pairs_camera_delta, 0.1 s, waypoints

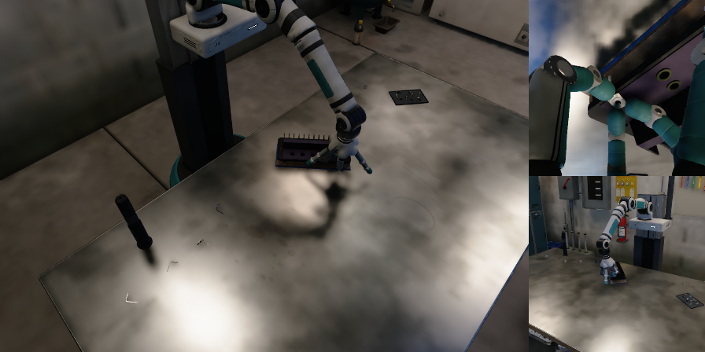R 273 -58 1269, 5 47 88, 19 -87 45, 17, tips 0 -17 133, 107 -35 135, 10 13 132, -10 14 132, -108 -35 134. Base. Camera 973, -1 -65 -76

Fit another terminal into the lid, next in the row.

position x=+0 y=+0 z=+0 grip=-14 thumb thumb_x=+0 thumb_y=+3 thumb_z=-2 index index_x=+0 index_y=+0 index_z=+0 middle middle_x=-1 middle_y=-1 middle_z=-2 ring ring_x=+2 ring_y=-2 ring_z=-2 little little_x=+0 little_y=+0 little_z=+0 | base forward=+0 left=+0 turn_left=+0.0
